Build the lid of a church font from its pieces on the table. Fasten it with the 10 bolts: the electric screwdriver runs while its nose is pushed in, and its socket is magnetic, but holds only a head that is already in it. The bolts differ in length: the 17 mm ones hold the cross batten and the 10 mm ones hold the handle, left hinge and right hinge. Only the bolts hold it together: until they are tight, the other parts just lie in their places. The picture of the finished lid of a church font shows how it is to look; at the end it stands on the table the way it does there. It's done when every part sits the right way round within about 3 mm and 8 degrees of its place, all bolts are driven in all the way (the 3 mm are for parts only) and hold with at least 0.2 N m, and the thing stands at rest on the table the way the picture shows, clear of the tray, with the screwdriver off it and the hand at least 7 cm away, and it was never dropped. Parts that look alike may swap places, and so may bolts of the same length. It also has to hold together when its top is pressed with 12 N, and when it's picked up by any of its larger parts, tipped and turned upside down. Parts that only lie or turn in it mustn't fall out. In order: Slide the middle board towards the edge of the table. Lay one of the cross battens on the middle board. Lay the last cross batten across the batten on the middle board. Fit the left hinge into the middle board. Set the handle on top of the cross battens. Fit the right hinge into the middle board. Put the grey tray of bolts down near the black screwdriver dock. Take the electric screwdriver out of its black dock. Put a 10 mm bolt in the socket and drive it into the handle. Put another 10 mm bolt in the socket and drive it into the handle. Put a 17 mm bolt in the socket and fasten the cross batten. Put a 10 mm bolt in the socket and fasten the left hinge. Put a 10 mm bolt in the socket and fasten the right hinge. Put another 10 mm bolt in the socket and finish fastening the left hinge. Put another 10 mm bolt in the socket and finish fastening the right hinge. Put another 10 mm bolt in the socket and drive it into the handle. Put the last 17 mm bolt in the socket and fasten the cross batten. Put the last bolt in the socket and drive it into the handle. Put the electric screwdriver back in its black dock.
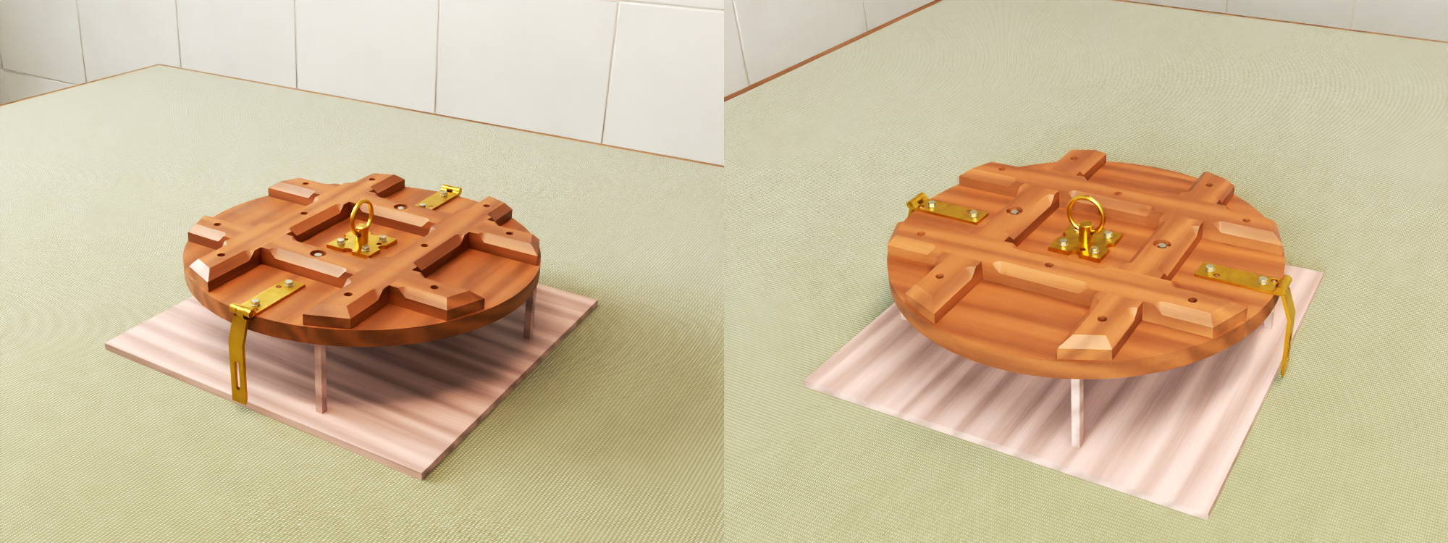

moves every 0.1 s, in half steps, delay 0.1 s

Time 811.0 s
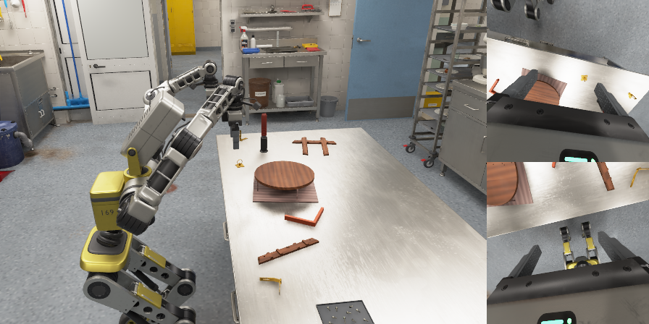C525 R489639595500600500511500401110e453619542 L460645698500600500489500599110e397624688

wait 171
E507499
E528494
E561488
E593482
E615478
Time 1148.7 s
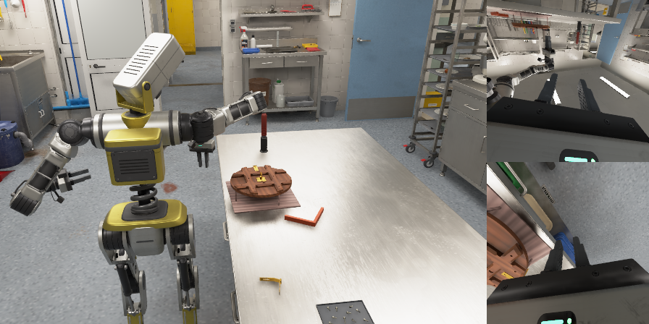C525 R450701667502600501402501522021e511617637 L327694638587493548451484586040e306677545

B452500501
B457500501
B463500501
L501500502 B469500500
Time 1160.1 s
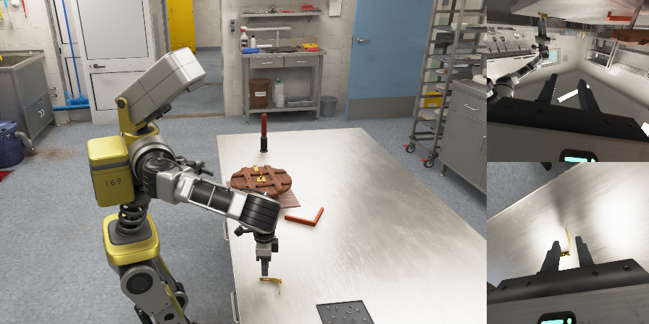C525 R515721512503600499510500600030e508627452 L459693631570493429570484570040e366676628

R500516500
R502528499e498522501
R504534499
R503532497
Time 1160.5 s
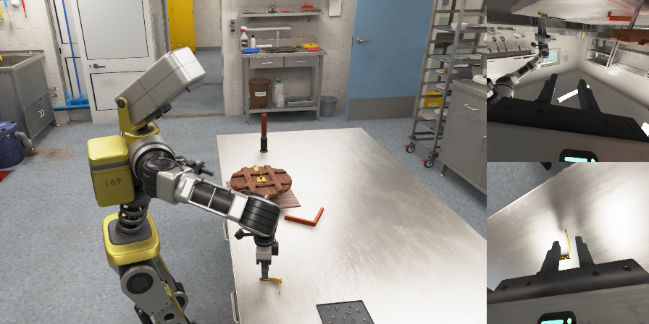C525 R515727512503600499510500600030e508631453 L459693631570493429570484570040e366676628

R502526499
R500516500
R500508500
R500504500
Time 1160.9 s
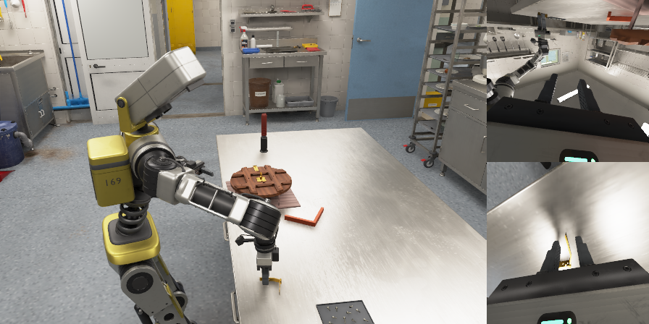C525 R515730512503600499510500600030e508632454 L459693631570493429570484570040e366676628

hold
hold
R500500500502500499494
hold
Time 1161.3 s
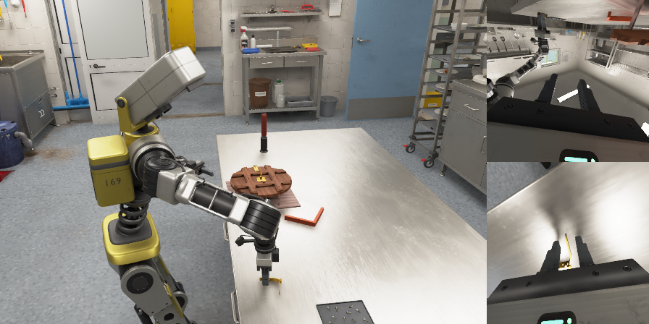C525 R515731512504600500510500600029e508633454 L459693631570493429570484570040e366676628

R499500498500500500494
hold
R500500500500500500494
hold
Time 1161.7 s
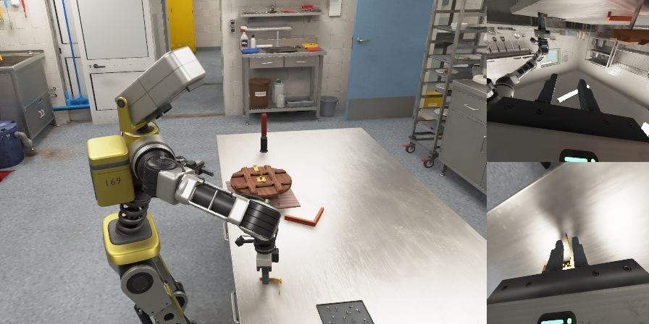C525 R515731512504600500510500600012e508633454 L459693631570493429570484570040e366676628

R500500500500500500496
hold
R500500500500500500497
hold
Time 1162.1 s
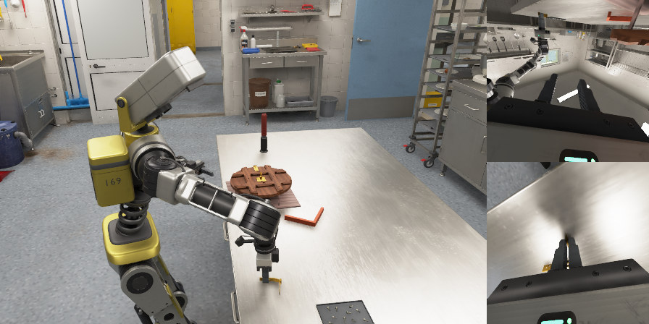C525 R515731512504600500510500600001e508633454 L459693631570493429570484570040e366676628

hold
R500496500
R498490501
R499476503500500500504
R499460503
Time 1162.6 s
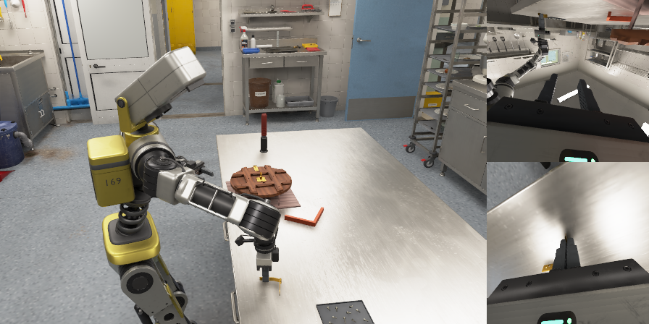C525 R515730512504600500510500600001e508632454 L459693631570493429570484570040e366676628

R500442500
R497432499
R499444498
R499464498
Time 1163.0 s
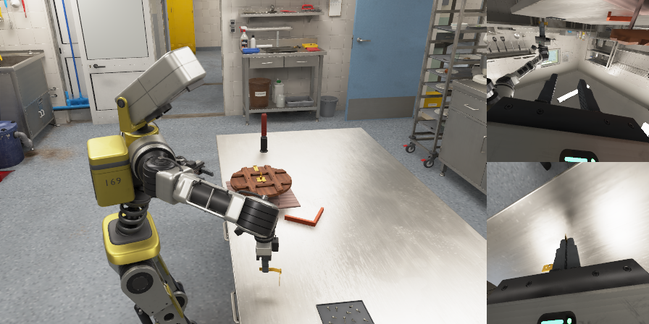C525 R515718512504600500510499600001e506627450 L459693631570493429570484570040e366676628

R500482500
hold
hold
hold
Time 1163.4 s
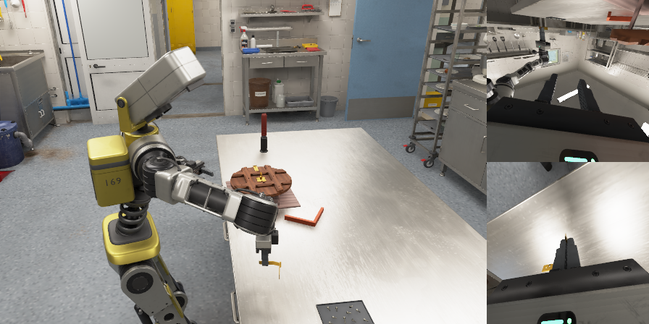C525 R515713512504600500510500600001e506625448 L459693631570493429570484570040e366676628

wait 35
E510500
E535501
E568503
E600504
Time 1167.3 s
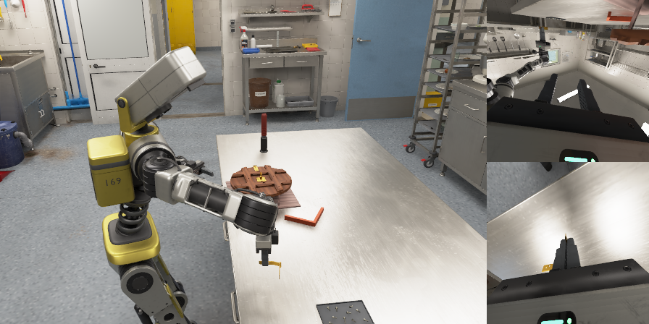C525 R515713512504600500510500600001e506625448 L459693631570493429570484570040e366676628

E619504
E621504
E605504
E572503
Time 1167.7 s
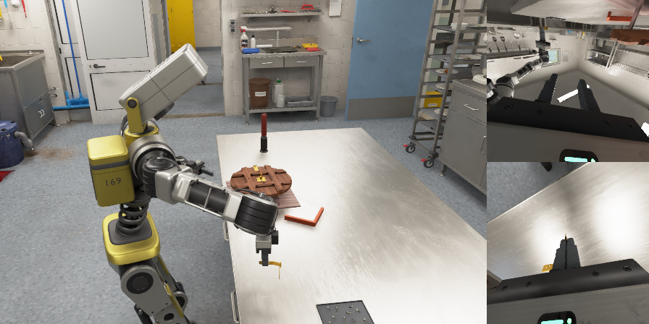C525 R515713512504600500510500600001e506625448 L459693631570493429570484570040e366676628

hold
hold
hold
hold
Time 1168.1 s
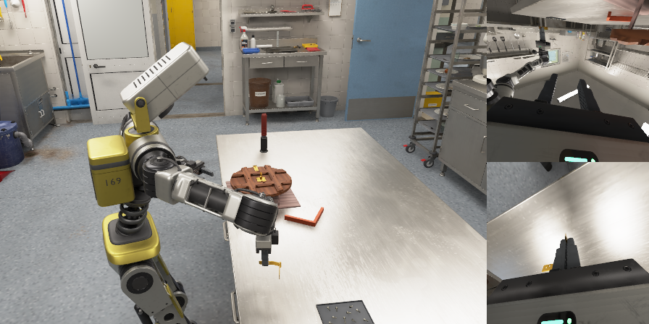C525 R515713512504600500510500600001e506625448 L459693631570493429570484570040e366676628

hold
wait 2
R500500500500502500500 L501500498502500501500
R498498504501508503500 L508496490507504499500
R498498510503518503500 L519492480517508496505
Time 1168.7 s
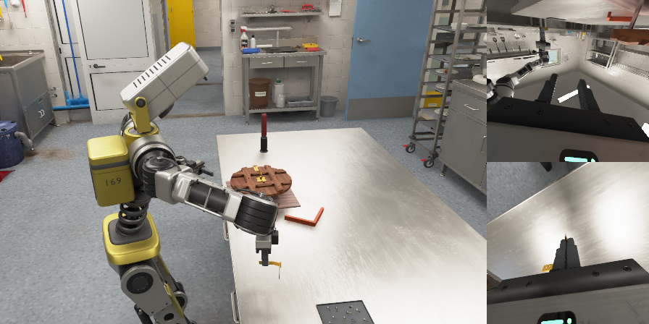C525 R515713512504600500511500599001e506625448 L459693631570494428570483569040e366676628

R496496516505534509500 L534490464532516496500
R495494522506548511500 L546488452543522494500
R496492526508554512500e504500506 L554484446549524492500
R495492528510556513500 L557482445551524491500
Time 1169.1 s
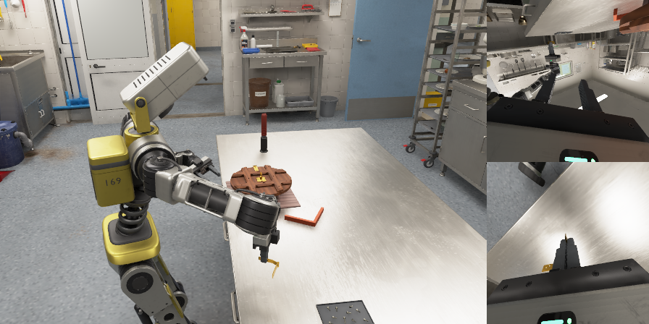C525 R514712516498600504538497592001e506626449 L467691622560510420577464553045e370675632

R496492526509556515500 L557484445553524491500e552492543
R494494526509556515500 L556486447553526491500
R493492527509556515500 L555484449551526492500
R493492527509558515500e499500497 L554482451549530492500
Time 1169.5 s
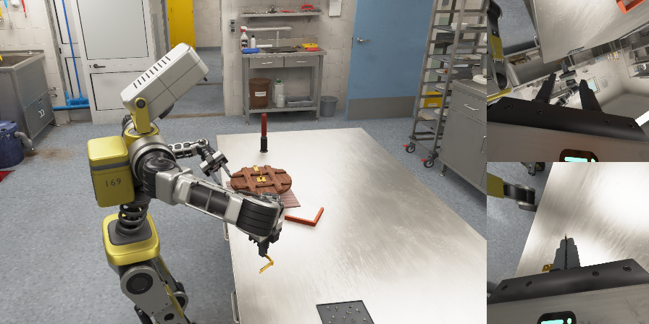C525 R513711522491599513573497568001e506627449 L480688610546538420581444519045e381673642

R496492526509558515500 L554480451544536492500
R496492526507556516500 L554478451539540494500
R494492526505554519500 L554478451536544495500
R493492527504554523500 L554480451534546496500
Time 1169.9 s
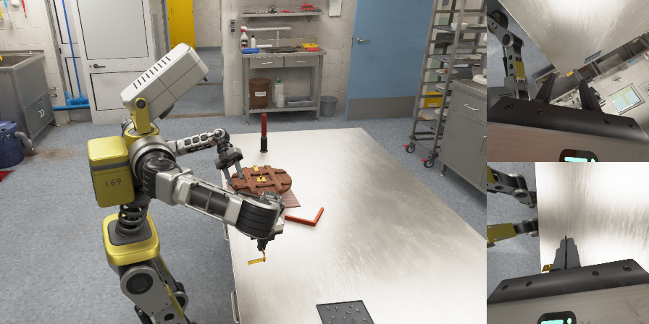C525 R512709527487596523595505532001e506628449 L491683600526561426577440478045e404670647

R494492526503554525500 L554478451534546496500
R494492526500552526500 L553478450536546497500
R494492526500552528500e506500511 L551478454534544496500
R496492526501552529500 L546478460530540495500
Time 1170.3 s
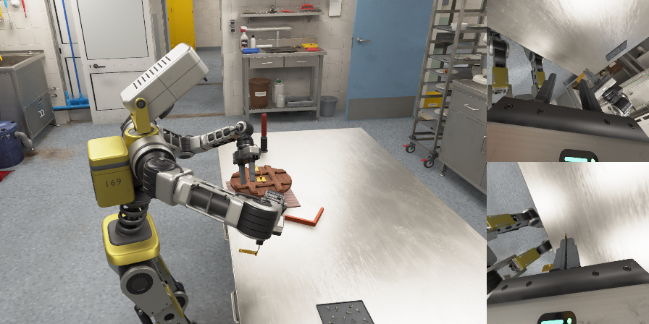C525 R510707533480593531597523493001e507630450 L503679589504579439561450439045e433664643

R496492526501552529500 L534484470523530496500e571450475
R495492528501552529500 L521492480514518497500
R495490528500552528500 L509496493507508499500
R495490528500552528500
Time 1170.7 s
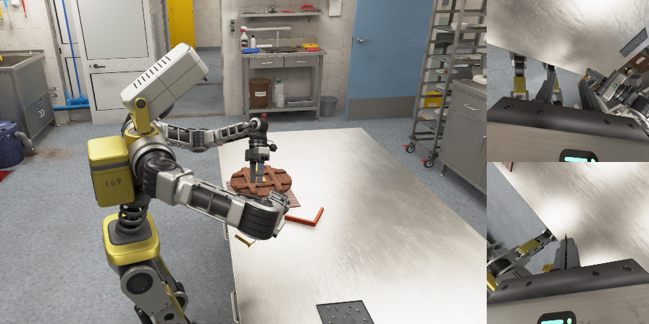C525 R509706539475588541580542457001e507630452 L509676583494587451546459421045e450655637

R496490526499550530500 L500500500
R496490526497548533500
R494490526494546536500e506500511
R493490523493544538500
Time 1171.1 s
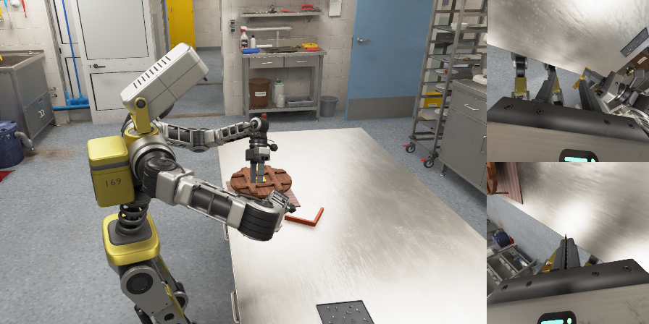C525 R508703545471583549547556432001e507632452 L509676583494587452546459421045e451654636

R492490525493542538500
R494490526493544538500
R494490526492544540500
R494490526494544541500
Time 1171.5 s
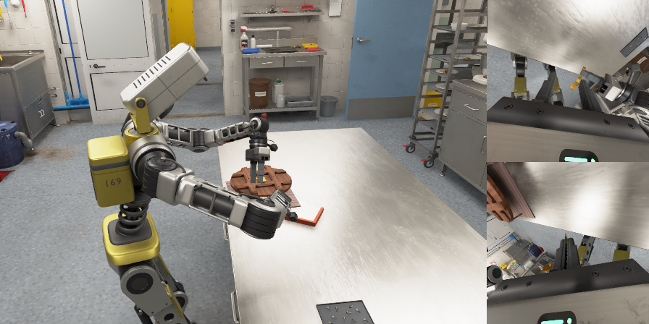C525 R507701551465575556499559419001e509633456 L509676583494587452546459421045e450654636

R494490526494542541500e503502508
R496490526492542540500
R498490527492542540500
R496492526492540542500
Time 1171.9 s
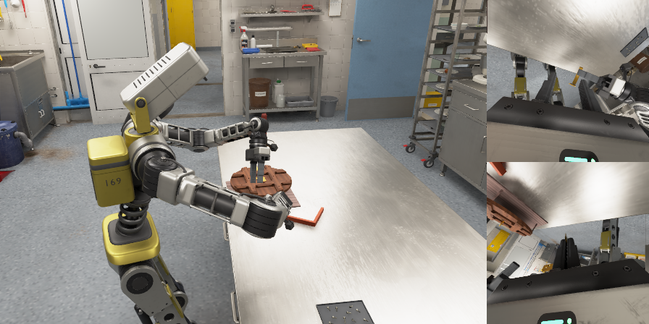C525 R506699557462567564457548424001e510634457 L509676583494587452546459421045e450654636

R494490526489536543500
R494490526488534545500
R494490526487532549500
R492490525487530549500
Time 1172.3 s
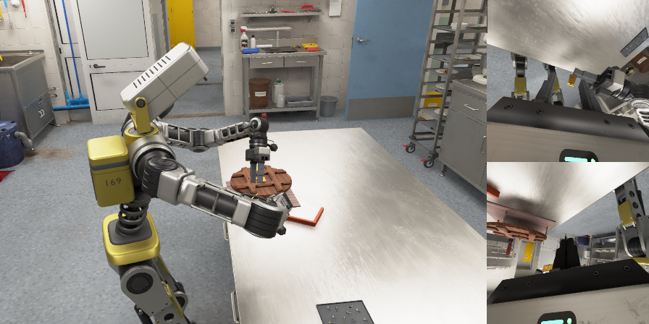C525 R505697562458560568429525434001e510635460 L509676583494587452546459421045e450654636

R495490524487530549500
R497490524489530549500
R498490525489530549500e497526507
R497490524487530549500e493532506
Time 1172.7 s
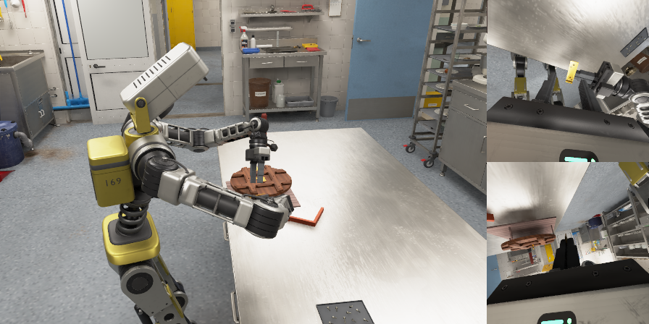C525 R504695567453551573413489452001e511638463 L509676583494587452546459421045e450654636

R497490524488530547500e490532503
R495492522490528541500e489530500
R498494516492520531500e491526501
R500496511494512519500
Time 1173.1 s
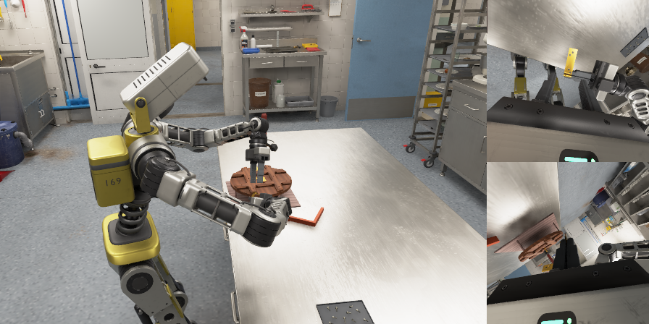C525 R503693572454542578414457472001e509645464 L509676583494587452546459421045e450654636

R500498504
R499500502499502502500
hold
hold
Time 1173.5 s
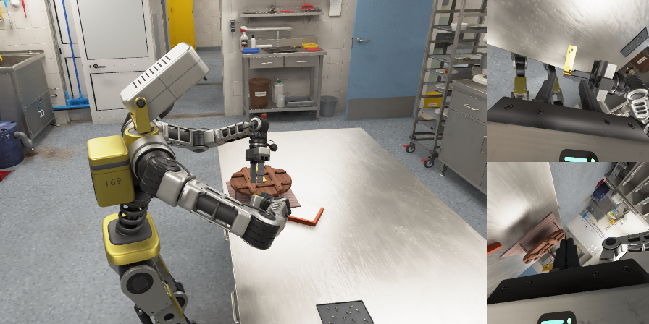C525 R503693573454541579416451477001e509646464 L509676583494587452546459421045e450654636

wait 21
L501504498
L500512496
L499522491498500499500
L497528486
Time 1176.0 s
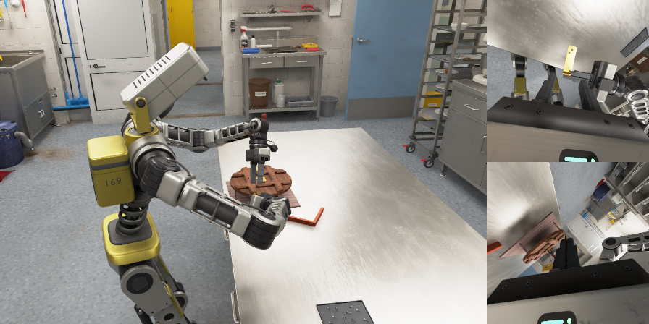C525 R503693573454541579416452476001e509646464 L509677583494587452546459421045e450654636

L498528484499498497500
L499524487
L499516493
L498510495
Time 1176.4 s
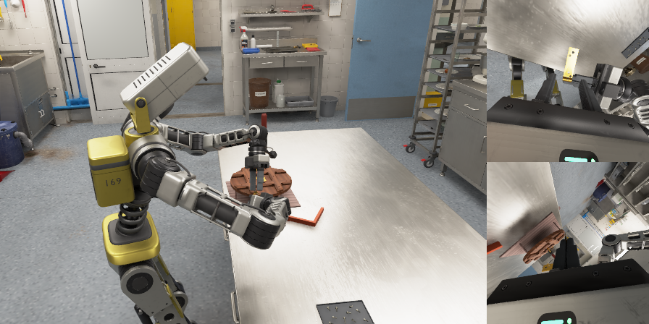C525 R503693573454541579416452476001e509646464 L509683580496587451546458422045e449658635

L499506497
hold
hold
L500500500500500500494
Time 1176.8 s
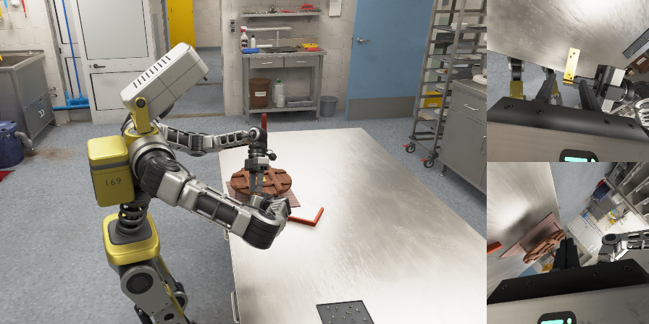C525 R503693573454541579416452476001e509646464 L509684579496587451546458422045e448658635

hold
L500500500500500500494
hold
L500500500500500500494
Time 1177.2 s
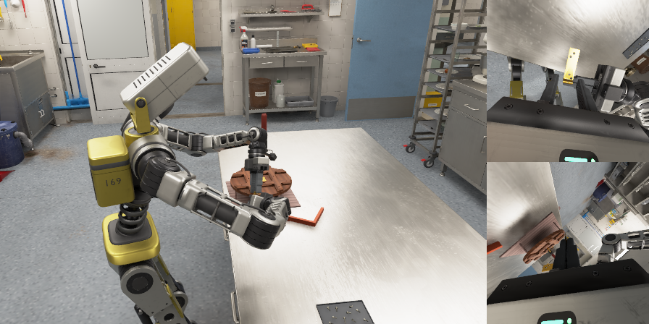C525 R503693573454541579416452476001e509646464 L509684579496587451546458422034e448658635

hold
L500500500500500500494
hold
L500500500500500500494
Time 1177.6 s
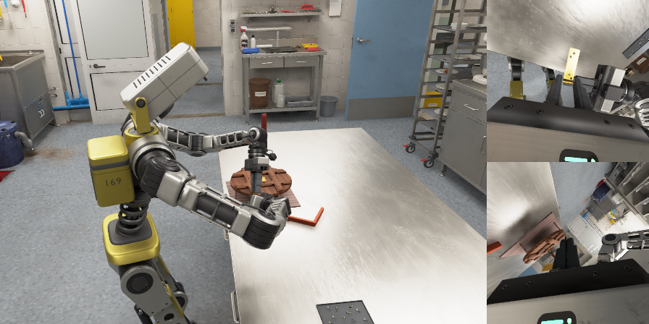C525 R503693573454541579416452476001e509646464 L509684579496587451546458422022e448658635

hold
L500500500500500500494
hold
L500500500500500500494
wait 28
E503499
E519493
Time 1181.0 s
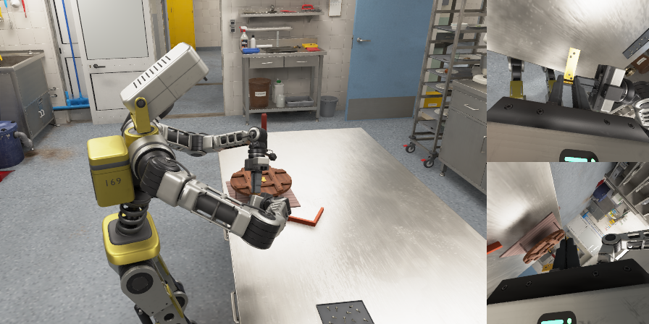C525 R503693573454541579416452476001e509646464 L509684579496587451546458422017e448658635

E548484
E578474
E596469
E593470
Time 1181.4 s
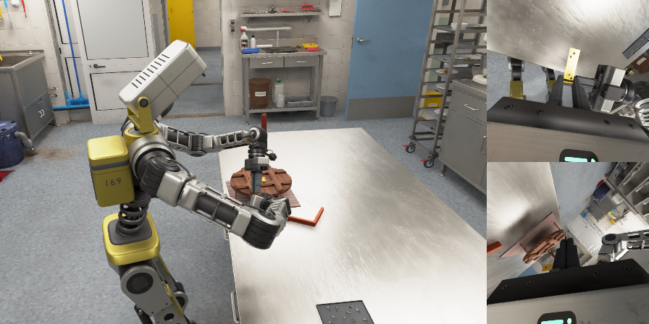C525 R503693573454541579416452476001e509646464 L509684579496587451546458422017e448658635

E569478
hold
hold
hold
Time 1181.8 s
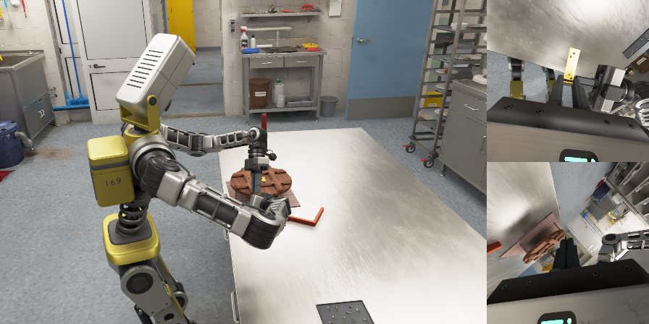C525 R503693573454541579416452476001e509646464 L509684579496587451546458422017e448658635

hold
hold
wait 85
R500500500500500500529
hold
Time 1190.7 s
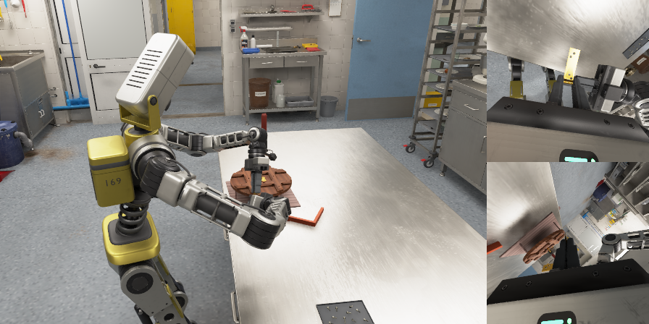C525 R503693573454541579416452476001e509646464 L509684579496587451546458422017e448658635

hold
hold
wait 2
R505496493
R511490481
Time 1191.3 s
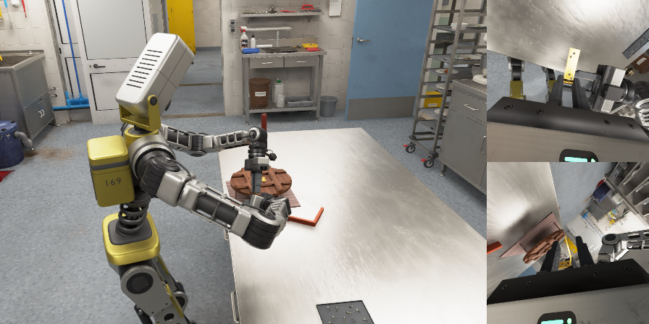C525 R503693573454541579416452476030e509646464 L509684579496587451546458422017e448658635

R522480464 L502500506503498500500
R539472443501500494500 L504504512507492502500
R556472429501502482500 L512512524513480507500
R571480422499506467500 L516522539522466511500
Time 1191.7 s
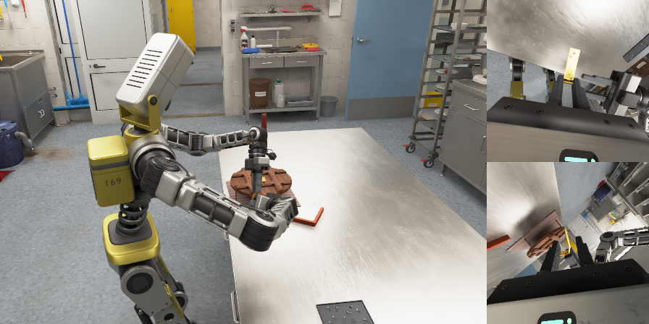C525 R511687561458543580413457477030e506642455 L510686582497589455552463423017e449657635

R582488424499508454500 L519526549527458514500
R589492426499508447500 L518526555530456515500
R590496430498508443500 L517528556531454516500
R591494432495508443500 L519528556531454513500
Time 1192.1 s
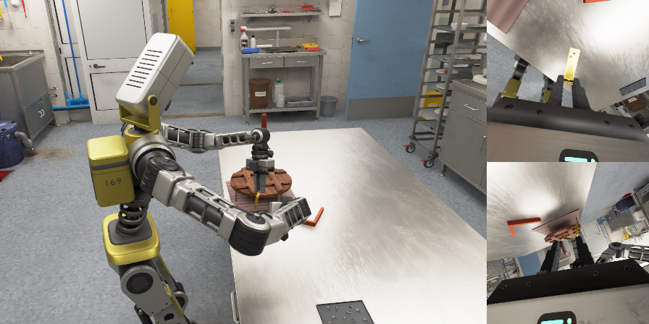C525 R527686547478554581402487482030e502637446 L513691592499596472575482436017e450655636

R589494431491508443500e477472465 L521526555532454511500
R589496429488506443500 L521526555531452506500
R588496427486506444500 L521524555530452502500
R586494428483506447500 L519524556530452499500
